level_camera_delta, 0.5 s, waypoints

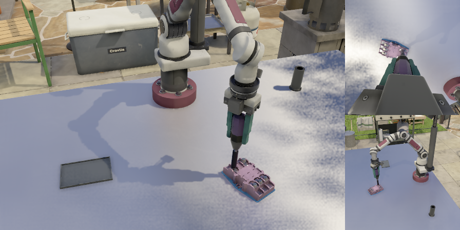R 165 591 704, 0 100 1, -78 0 62, 34. Camera 744, -1 59 80, 100 1 0

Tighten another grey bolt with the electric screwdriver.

R500504500500500500490
